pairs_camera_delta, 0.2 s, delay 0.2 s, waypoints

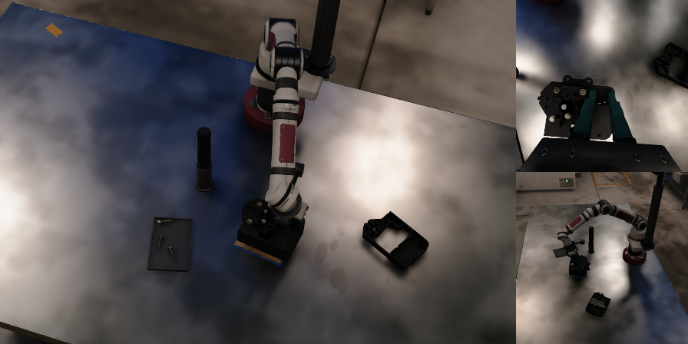R 84 106 1767, 14 24 96, 90 37 -23, 22. Camera 1568, 5 -60 -80

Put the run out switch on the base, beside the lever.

position x=+0 y=+2 z=+3 grip=-22
